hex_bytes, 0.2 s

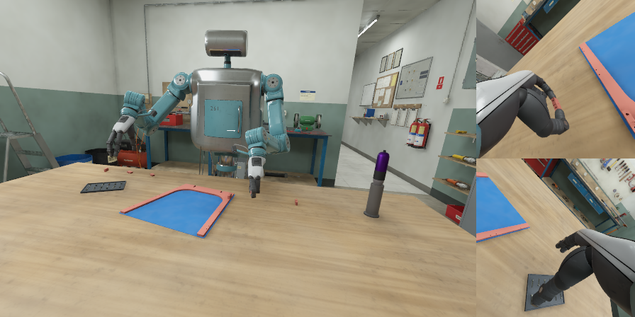R -442 192 842, 0 100 0, -18 0 -98, 96, tips 15 -12 123, 21 106 124, 4 106 125. L 64 304 700, 0 100 -3, -4 3 100, 13, tips 18 -27 107, 18 -66 108, 6 -45 63. Base. Camera 353, 1 24 97, 100 -4 0

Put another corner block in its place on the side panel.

800800800800800800000800800800800800800800800800A0E74686080E7FE953FFF800800800800800800800800800800800800
